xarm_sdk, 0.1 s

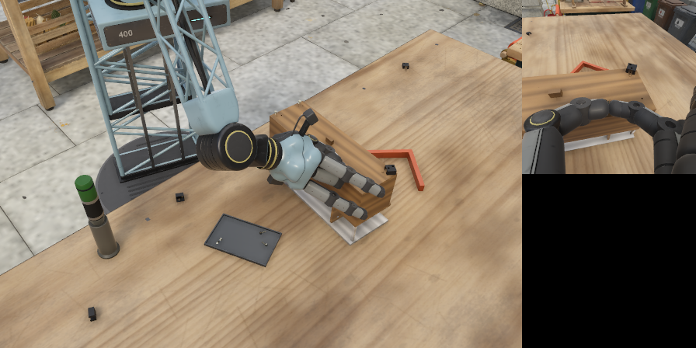R 769 250 941, 0 88 -48, 100 1 1, 0, tips 0 -12 158, 30 119 162, 0 8 160, -30 114 166. Base. Camera 1377 -184 1638, -65 28 -71, 39 92 0
arm.set_servo_cartesian([769.4, 249.9, 940.7, 178.8, -61.5, 91.7])
arm.set_gripper_position(0)
arm.move_thumb(0.0, -11.6, 157.6)
arm.move_index(30.3, 118.8, 162.2)
arm.move_middle(0.0, 8.4, 160.3)
arm.move_ring(-30.3, 114.3, 165.5)
base.move(0.0, 0.0, 0.0)

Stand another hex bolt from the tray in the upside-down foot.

arm.set_servo_cartesian([769.3, 249.4, 937.3, 178.8, -61.5, 91.7])
arm.set_gripper_position(3)
arm.move_thumb(0.0, -10.5, 157.0)
arm.move_index(30.3, 119.1, 162.3)
arm.move_middle(0.0, 6.1, 158.6)
arm.move_ring(-30.3, 114.7, 165.0)
